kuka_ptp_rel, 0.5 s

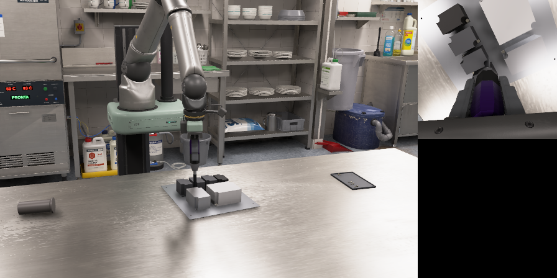R joints -18 37 -8 112 12 34 109, 503 104 148, -2 2 -100, 96 -29 -3, 31. Torso joints 582. Base. Camera 1755 -285 595, -90 31 -29, 32 95 2

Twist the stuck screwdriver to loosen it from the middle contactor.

GRIP(0.0)
